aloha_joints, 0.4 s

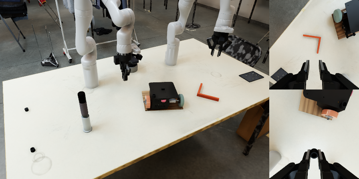R joints 26 8 6 120 -1 52 61, 345 -220 202, 0 0 -100, 99 -14 0, 18. L joints 3 18 -5 88 1 74 38, 488 283 291, 0 0 -100, -71 -70 0, 24. Camera 1190 -627 787, -71 39 -59, 48 88 1
[0.048, 0.317, -0.080, 1.532, 0.023, 1.297, 0.657, 0.28, 0.459, 0.133, 0.099, 2.097, -0.009, 0.914, 1.073, 0.21]

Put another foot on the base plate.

[0.047, 0.318, -0.080, 1.531, 0.022, 1.299, 0.658, 0.28, 0.669, 0.244, 0.062, 2.001, -0.022, 0.896, 0.968, 0.00]
